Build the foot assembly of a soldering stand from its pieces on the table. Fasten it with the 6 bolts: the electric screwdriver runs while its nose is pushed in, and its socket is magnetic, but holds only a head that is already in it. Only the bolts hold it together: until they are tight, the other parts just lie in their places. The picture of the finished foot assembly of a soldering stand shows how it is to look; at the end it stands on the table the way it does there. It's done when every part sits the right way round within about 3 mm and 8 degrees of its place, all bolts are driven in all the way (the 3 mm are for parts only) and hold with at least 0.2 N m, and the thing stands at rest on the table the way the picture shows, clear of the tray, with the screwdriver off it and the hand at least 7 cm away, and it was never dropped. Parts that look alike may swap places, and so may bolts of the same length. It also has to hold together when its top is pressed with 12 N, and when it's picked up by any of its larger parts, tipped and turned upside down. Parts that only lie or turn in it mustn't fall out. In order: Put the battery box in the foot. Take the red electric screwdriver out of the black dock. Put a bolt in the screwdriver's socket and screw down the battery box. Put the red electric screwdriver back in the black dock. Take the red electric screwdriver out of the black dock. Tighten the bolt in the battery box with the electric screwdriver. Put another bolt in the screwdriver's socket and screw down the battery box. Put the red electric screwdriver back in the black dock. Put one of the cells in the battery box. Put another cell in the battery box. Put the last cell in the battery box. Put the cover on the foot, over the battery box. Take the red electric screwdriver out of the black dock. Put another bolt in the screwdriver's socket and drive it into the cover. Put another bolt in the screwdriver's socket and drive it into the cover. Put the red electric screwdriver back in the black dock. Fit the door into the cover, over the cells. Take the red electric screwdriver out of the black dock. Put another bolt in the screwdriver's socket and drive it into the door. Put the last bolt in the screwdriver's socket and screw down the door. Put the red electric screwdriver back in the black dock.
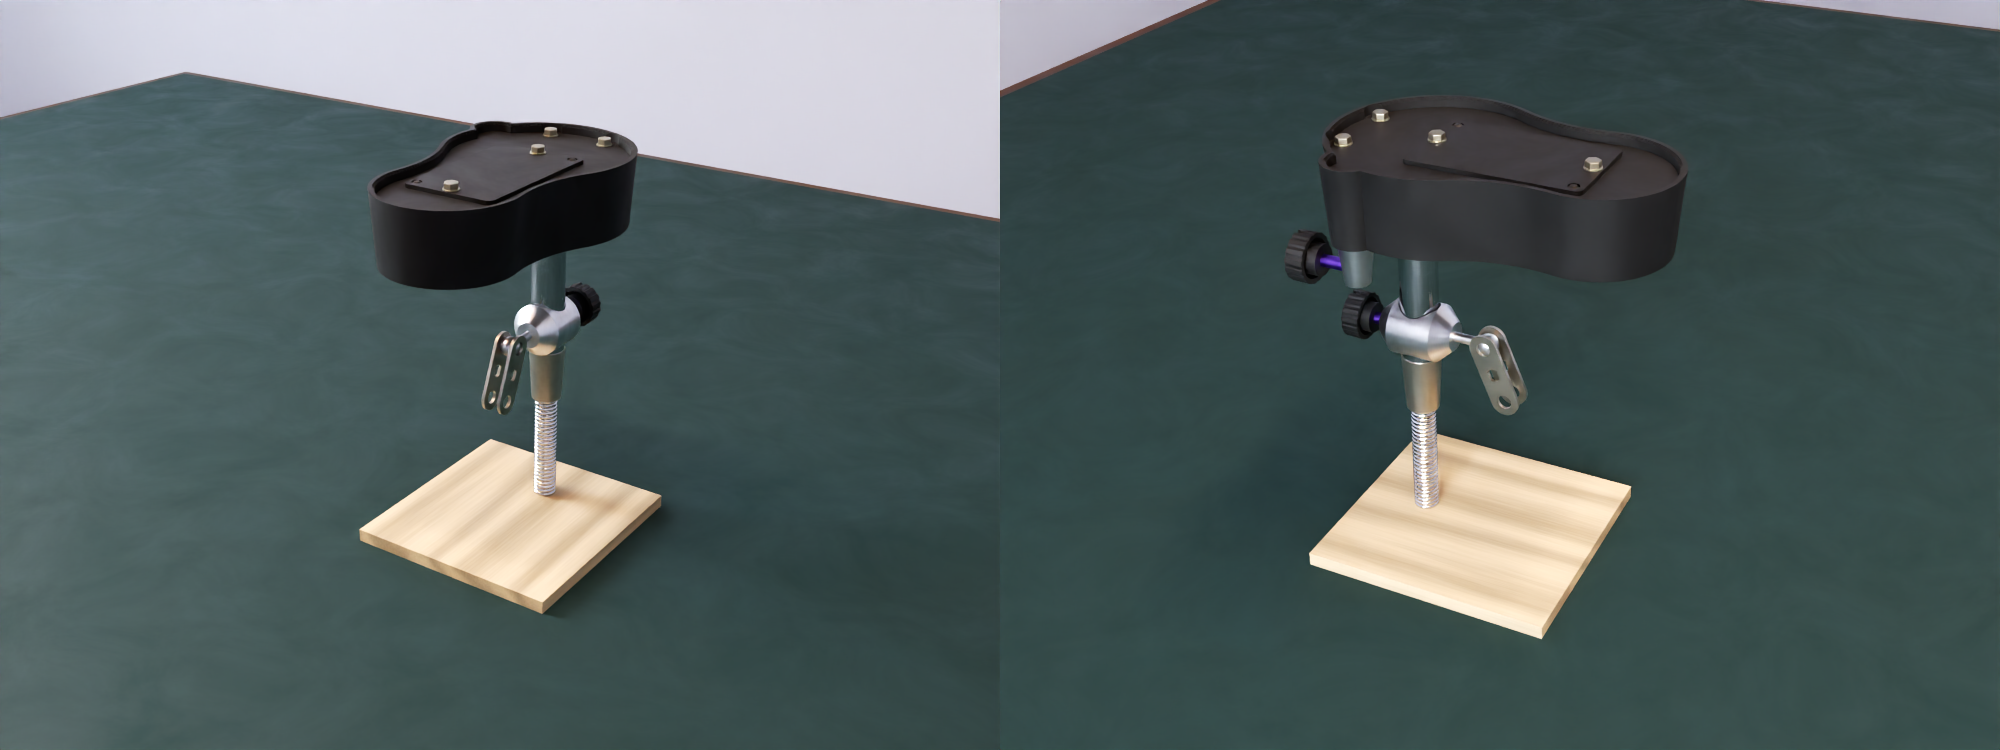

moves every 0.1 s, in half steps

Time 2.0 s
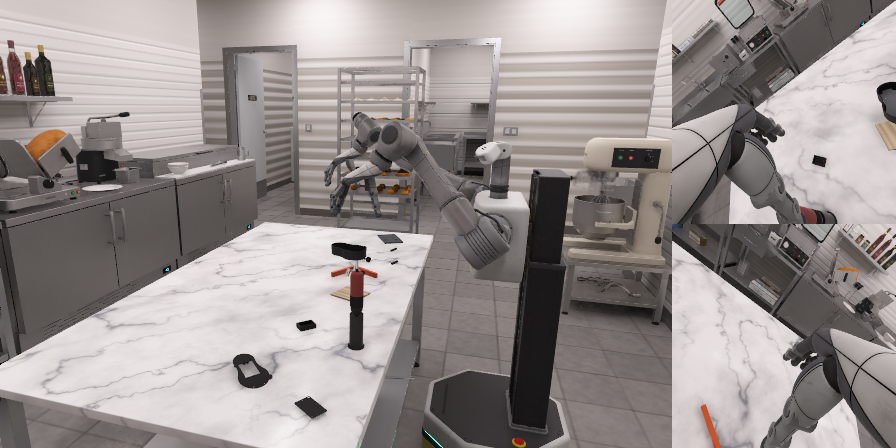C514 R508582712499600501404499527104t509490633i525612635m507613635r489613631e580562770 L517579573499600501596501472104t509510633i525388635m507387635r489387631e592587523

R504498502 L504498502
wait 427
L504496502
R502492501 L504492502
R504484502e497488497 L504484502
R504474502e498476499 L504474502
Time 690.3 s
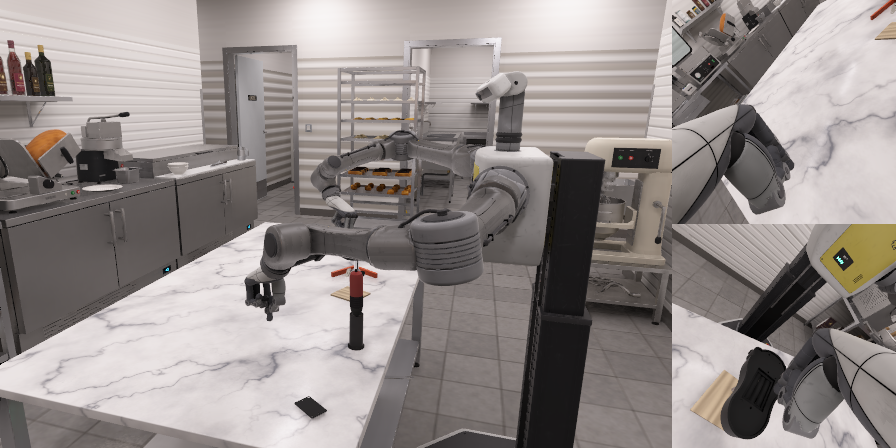C514 R508620646492599488579499439000t522547587i519551634m507547580r489543571e565543699 L464624499499600502563502422000t522453587i519449634m507453580r489457571e548560424

hold
hold
hold
hold
hold
hold
R502498501
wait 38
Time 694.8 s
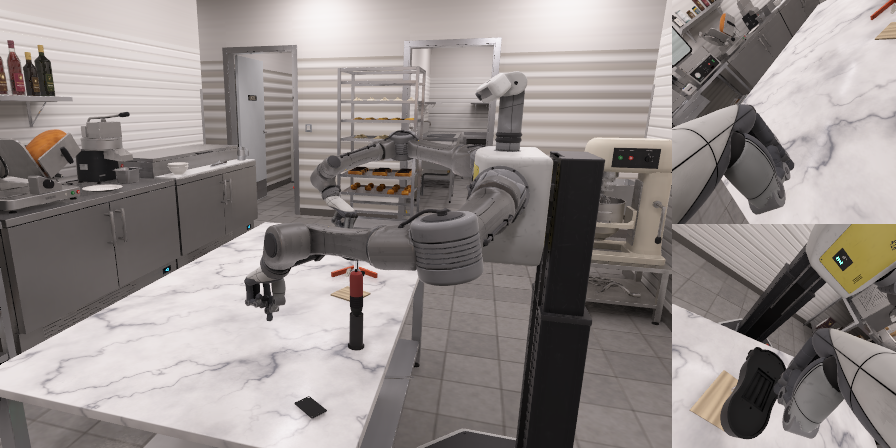C514 R508619646492599488579499439000t522547587i519551634m507547580r489543571e565543699 L464624499499600502563502422000t522453587i519449634m507453580r489457571e548560424

R494498493503500497500
R485498480508500493500
R470500460515500487500
R460500443523502482500
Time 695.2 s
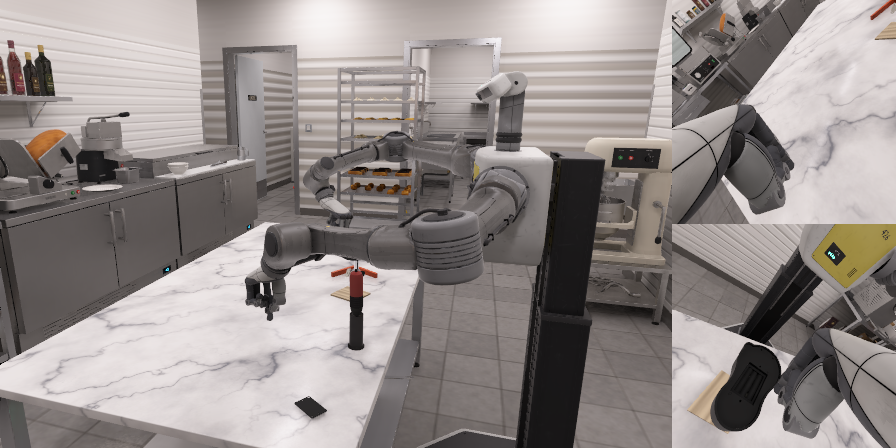C514 R503620641499600495579498438000t522547587i519551634m507547580r489543571e558544694 L464624499499600501563502422000t522453587i519449634m507453580r489457571e548560424

R451500430527500479500e406502396
R447500428527500479500
R458500442523500484500
R473502462516500490500
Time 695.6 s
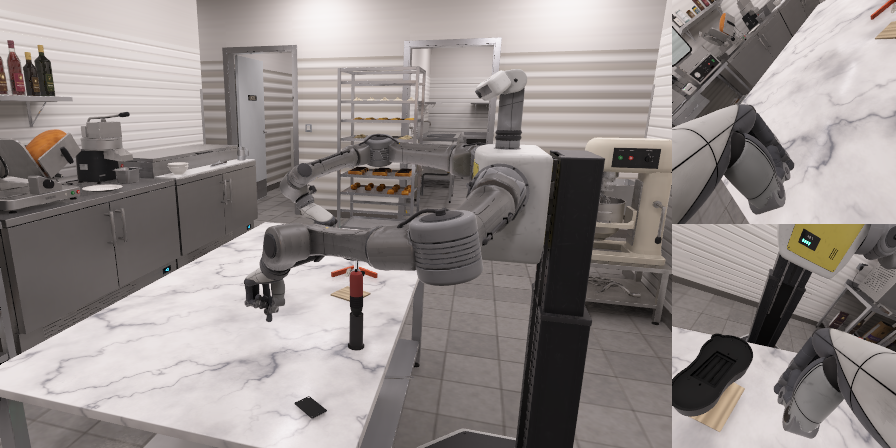C514 R494620628513598513578497438000t522547587i519551634m507547580r489543571e541545672 L464625498499600502563502422000t522453587i519449634m507453580r489457571e548559425

R490498484
R499498497
hold
hold
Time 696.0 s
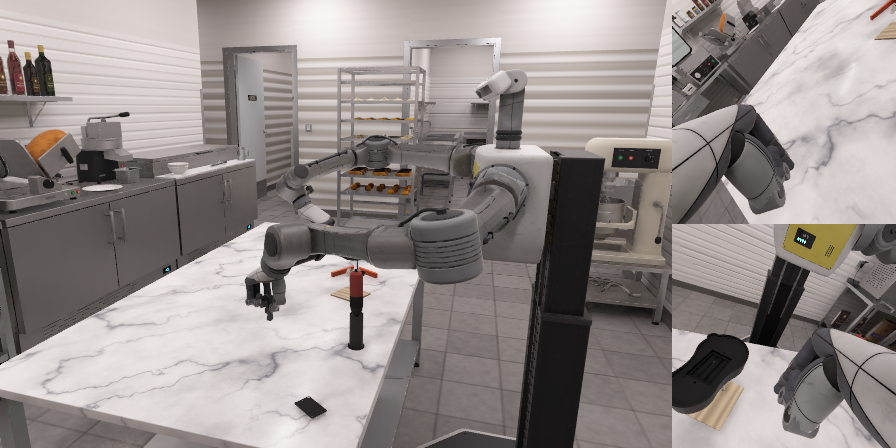C514 R493620627514598514578498438000t522547587i519551634m507547580r489543571e538546668 L464624499499600501562502422000t522453587i519449634m507453580r489457571e548559425

hold
hold
hold
hold
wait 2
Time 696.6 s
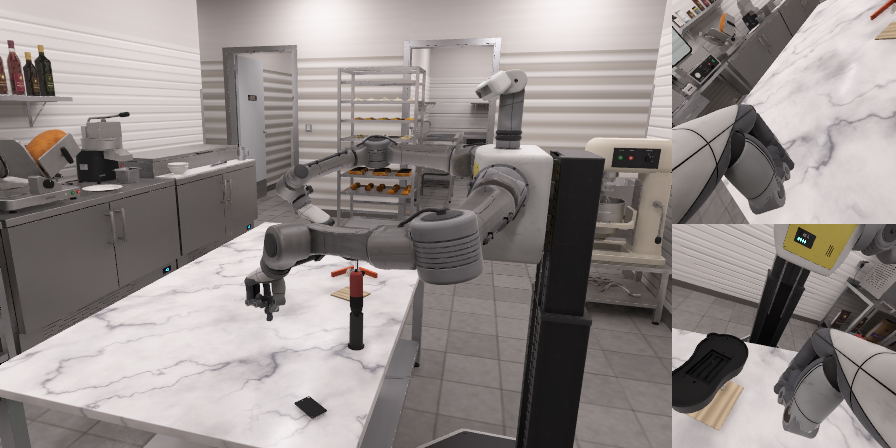C514 R493620627514598514578498438000t522547587i519551634m507547580r489543571e538546668 L464624499499600502563502422000t522453587i519449634m507453580r489457571e548559425

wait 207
R504496502 L504496502
R504488502 L504486502
R502470501e495476491 L504470502e495478502
R502454501e495458491 L502454501e494460504
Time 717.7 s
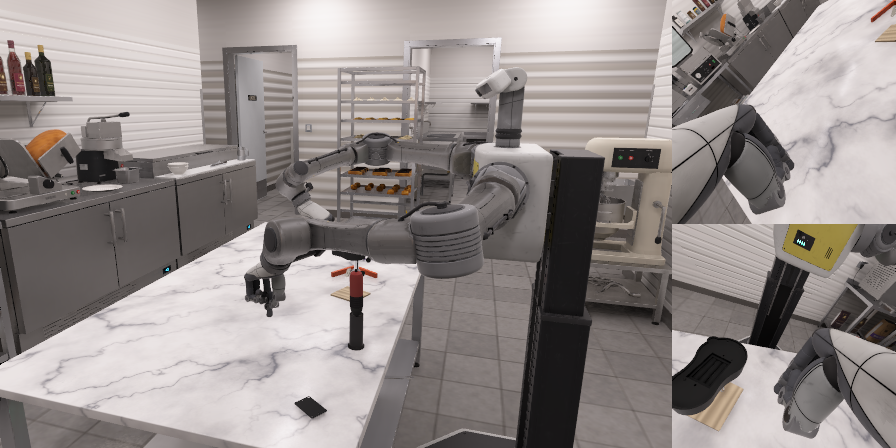C514 R492616627514598514578498438000t522547587i519551634m507547580r489543571e538543668 L464620499499600502563502422000t522453587i519449634m507453580r489457571e548557424

R504446502e495448491 L502444501e494452504
R506448501e496452494 L504446502e494456504
R504452502e494458493 L504452502
R502464501 L504464502
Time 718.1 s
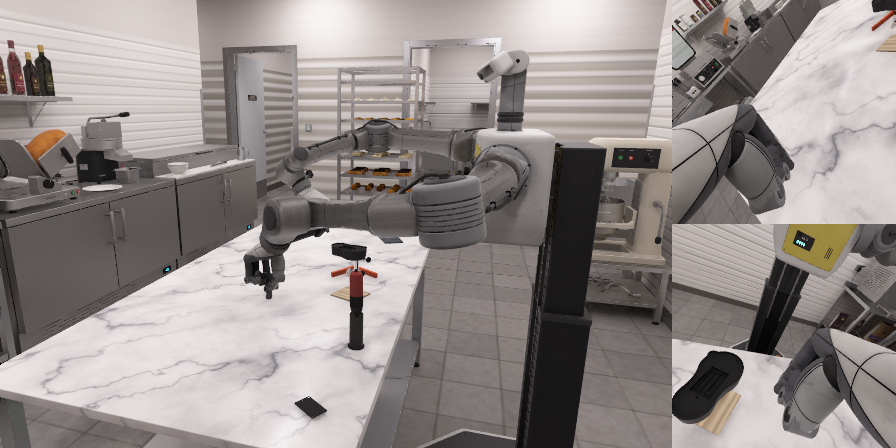C514 R493605627514598514578498438000t522547587i519551634m507547580r489543571e538532668 L464610499499600502563502422000t522453587i519449634m507453580r489457571e548546424

L502482501
hold
hold
L504496502
hold
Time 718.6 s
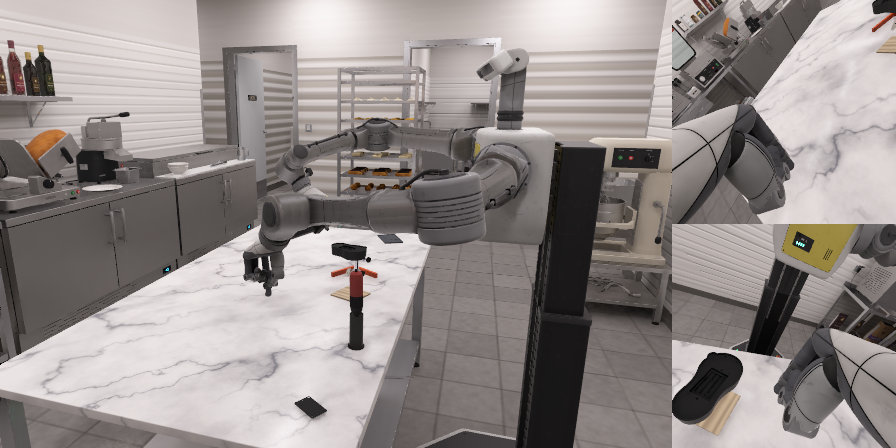C514 R493605627514598514578498438000t522547587i519551634m507547580r489543571e538531668 L464609499499600502563502422000t522453587i519449634m507453580r489457571e548544424

hold
hold
B500496500
B500489500
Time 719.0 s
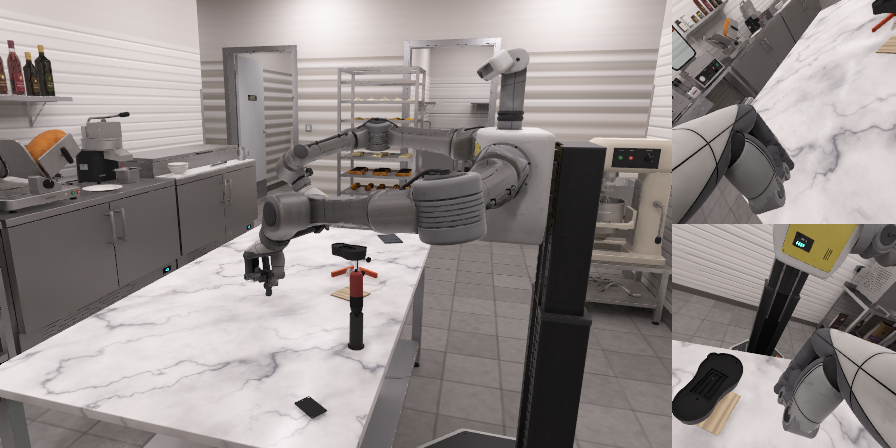C514 R493605627514598515578498438000t522547587i519551634m507547580r489543571e539531668 L464609499499600502562502422000t522453587i519449634m507453580r489457571e548544425

R505498504500500500500 B500481500
B500473500
B500464500
B500457501
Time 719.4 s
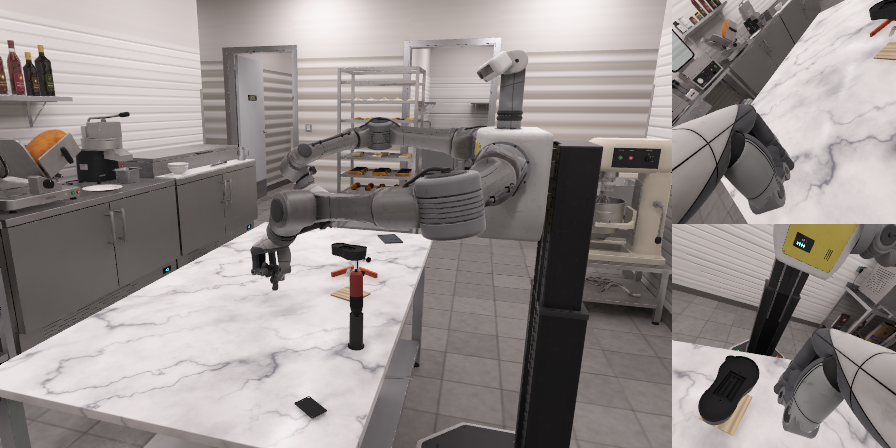C514 R496604638514598515578498438000t522547587i519551634m507547580r489543571e542531679 L467609509499600502562502422000t522453587i519449634m507453580r489457571e551544435

B500450501
B500444500
B499439500
B499435500
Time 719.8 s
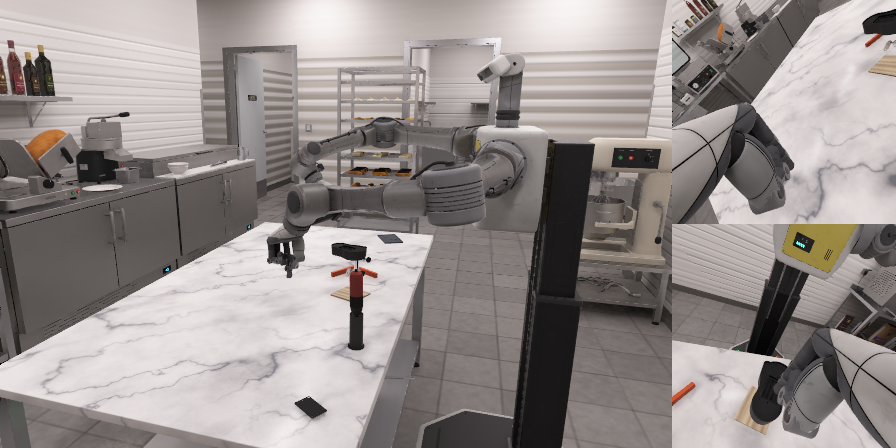C514 R502605659514598515578498438000t522547587i519551634m507547580r489543571e548531701 L474609531499600502563502422000t522453587i519449634m507453580r489457571e557544457

B500431500
B500428501
B500427501
B499427500
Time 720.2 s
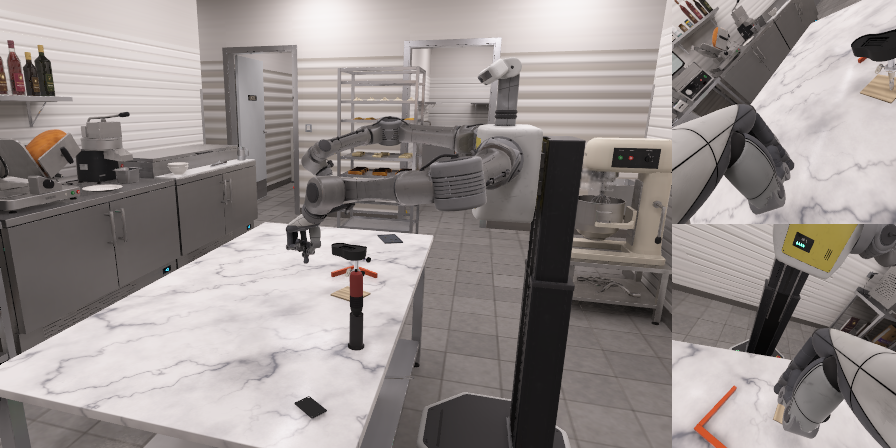C514 R510605688514598515579498438000t522547587i519551634m507547580r489543571e556531729 L482609560499600502563502422000t522453587i519449634m507453580r489457571e566544486

B499427500
B500429501
B500432501
B500436500
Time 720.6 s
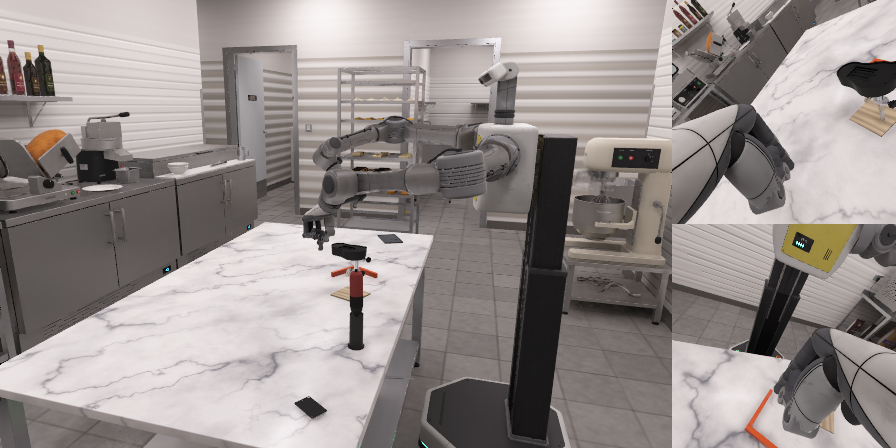C514 R519604716514598515579498438000t522547587i519551634m507547580r489543571e564531758 L491608588499600501563502422000t522453587i519449634m507453580r489457571e575544514

B500440500
B500445500
B499451500
B499458500
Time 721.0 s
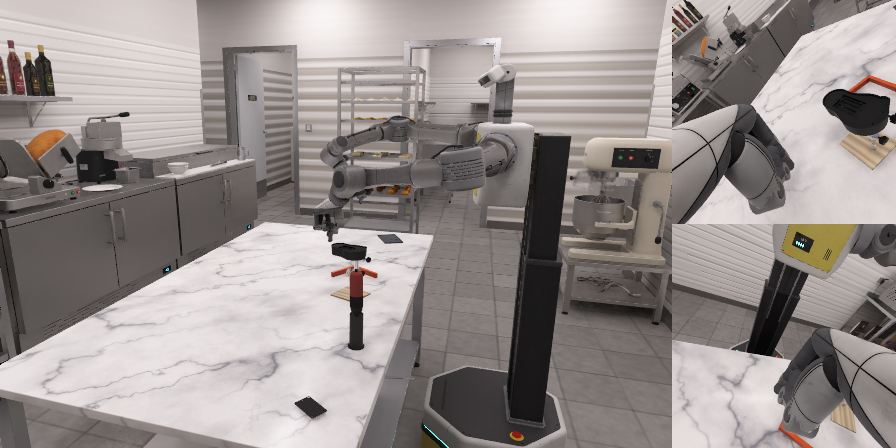C514 R525605739514598514579498438000t522547587i519551634m507547580r489543571e571531780 L497609611499600501563502422000t522453587i519449634m507453580r489457571e581544537

B500466501
B500474501
B500482500
B500491500
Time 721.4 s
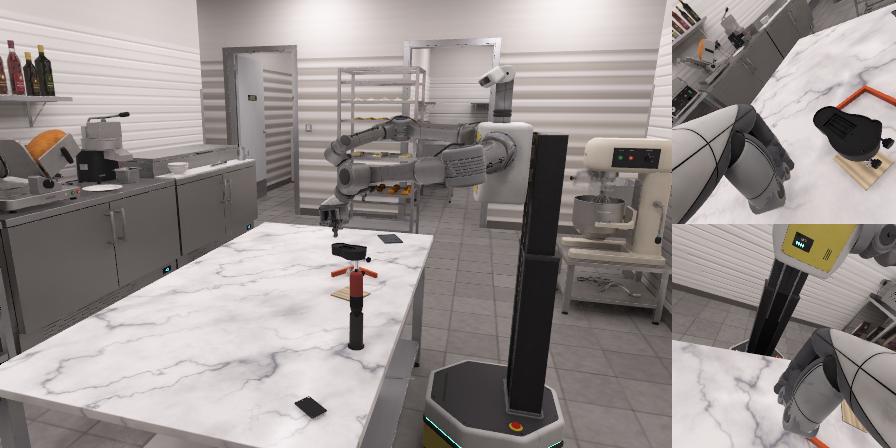C514 R529605750514598514579498438000t522547587i519551634m507547580r489543571e574531791 L501608622499600501563502422000t522453587i519449634m507453580r489457571e585544548

hold
hold
hold
hold
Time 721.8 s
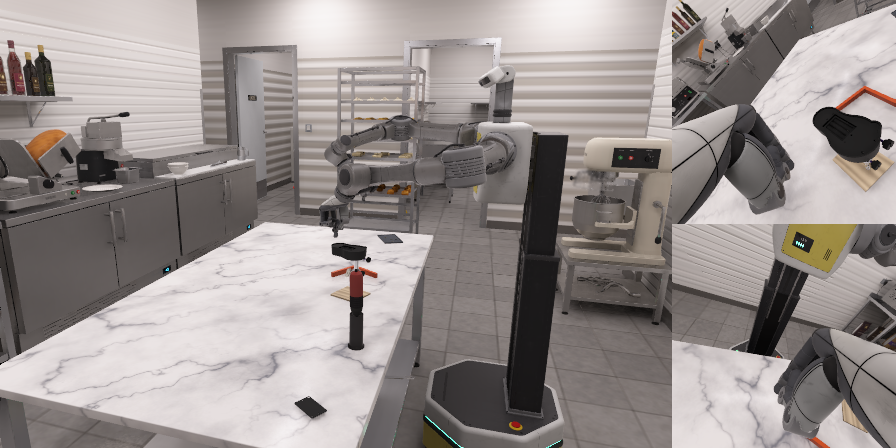C514 R529604750514598515579498438000t522547587i519551634m507547580r489543571e574531792 L501609622499600502563502422000t522453587i519449634m507453580r489457571e585544548

hold
hold
hold
hold
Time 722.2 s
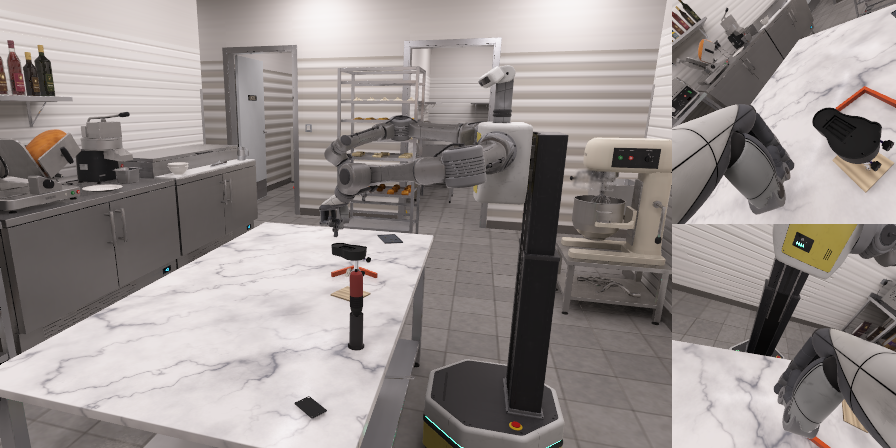C514 R529605751514598515579498438000t522547587i519551634m507547580r489543571e574531792 L501609622499600502563502422000t522453587i519449634m507453580r489457571e585544548

hold
hold
hold
hold
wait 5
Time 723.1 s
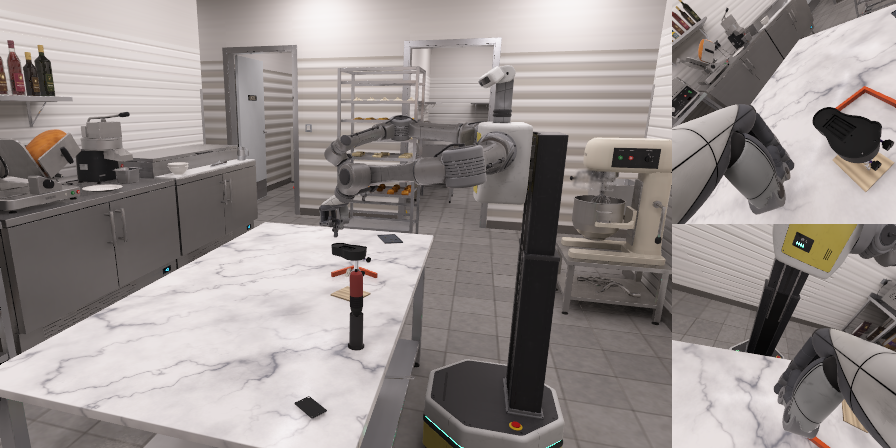C514 R529604750514598515579498438000t522547587i519551634m507547580r489543571e574531792 L501609622499600502563502422000t522453587i519449634m507453580r489457571e585544548

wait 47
Lt500499505i499493502m500500502r500500501
Lt497505526i499475505m499498518r500502510
Lt491527544i501459504m498478542r499495535
Lt488552538i503454500m499454547r497460556
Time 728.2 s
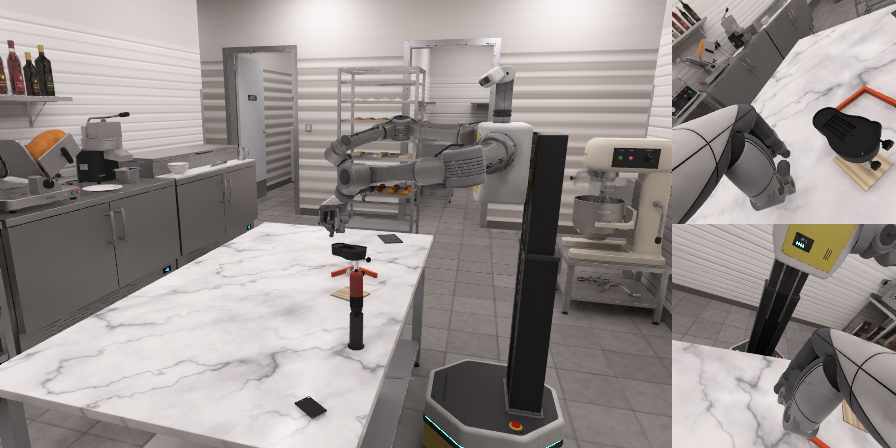C514 R529604750514598515579498438000t522547587i519551634m507547580r489543571e574531792 L501609622499600502563502422020t516467625i519419639m505442614r490456598e585544548

Lt490548519i505462496m501440532r497435546
Lt495531501i505475495m502463513r501440521
Lt498512498i504487497m501478502r503471502
Lr502488498
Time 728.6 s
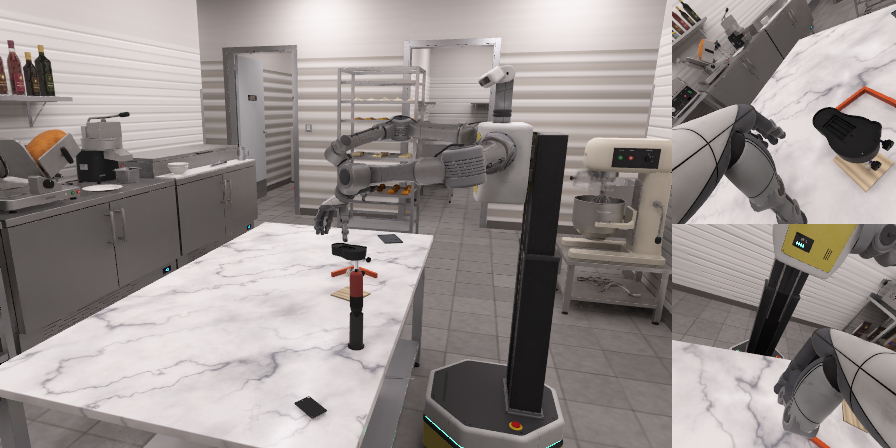C514 R529604750514598515579498438000t522547587i519551634m507547580r489543571e574531792 L501609622499600502563502422103t509510633i524390636m507390636r488391632e585544548

hold
hold
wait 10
Lt500498501i500501501m500501500r500502500
R510492498499506502500 L503490497500494500500m500502500
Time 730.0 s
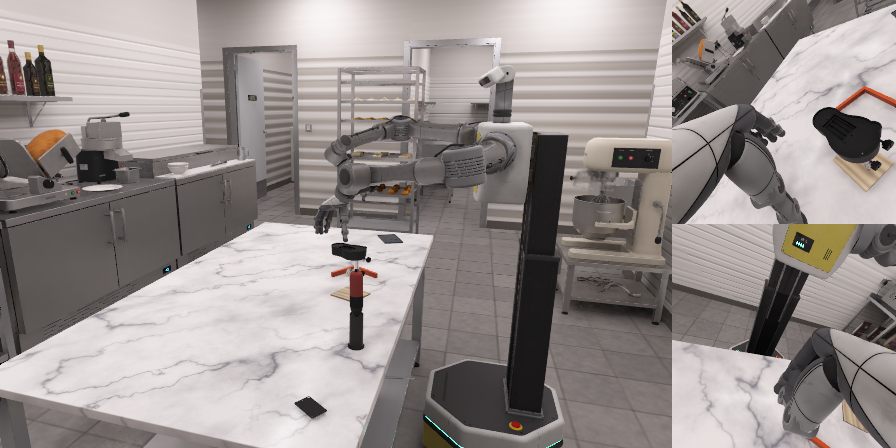C514 R529604750514598515579498438000t522547587i519551634m507547580r489543571e574531792 L501609622499600502563502423104t509509633i525389635m506388636r489388631e585544548

R520486496499516502500 L507480490500486500500m500501500
R538474498500530504500 L511466474500474500500t501497500i500503500m500504500r500504500
R556464501499544508500 L516456459500464500500t501495500i500506500m500506500r500506500
R570458516498558510500e580448595 L521452439499452502500t501495500i500506500m500508500r500506500
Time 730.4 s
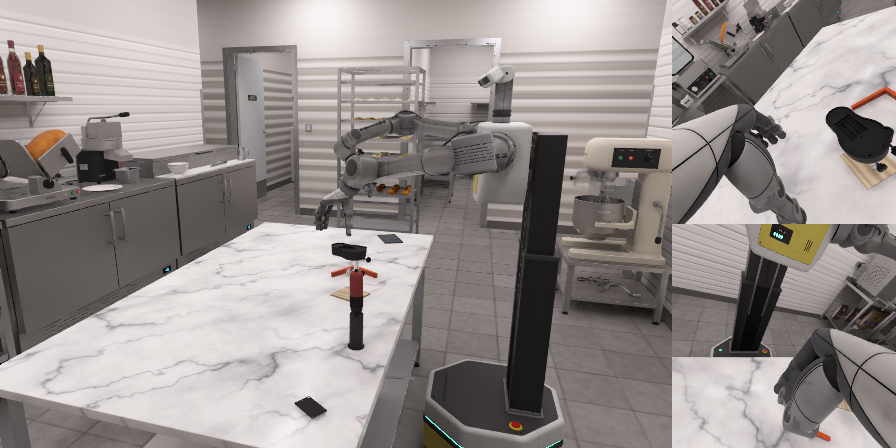C514 R537599750513599512561501421000t522547587i519551634m507547580r489543571e581525802 L503602615499600502578502438094t510504634i525394635m506393636r489393631e590536546

R577460534496566509500 L524454423499444502500t501495500i500506500m500505500r500506500
R574466555496568509500 L522460411500440500500t501495500i500506500m500506500r500506500
R565472571496568509500e629458593 L521470409500440500500t501494500i500505500r500506500
R557482583496568509500 L520482406498442499500t501495500i500505500m500505500r500506500
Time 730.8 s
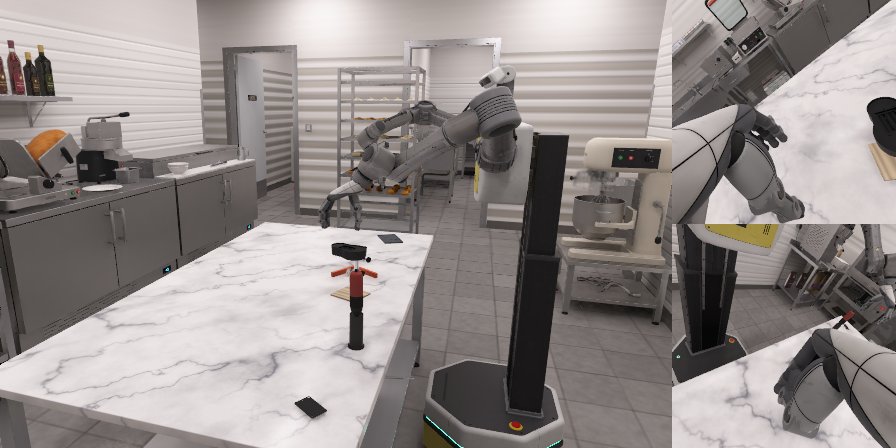C514 R551592762509599505516503401000t522547587i519551634m507547580r489543571e605514823 L507594596498600501597502476080t511497634i525401635m506400636r489401631e601511548

R552490589498568510500 L522492402498442499500t501495500i500505500m500505500r500505500
R549496592498568510500e638482558 L522498402500440500500t501495500m500505500
R544498592498568510500 L524502403500440500500t500495500i500503500m500501499
R536502595498568510500 L526510404500440500500t501485500i500509500m500504500
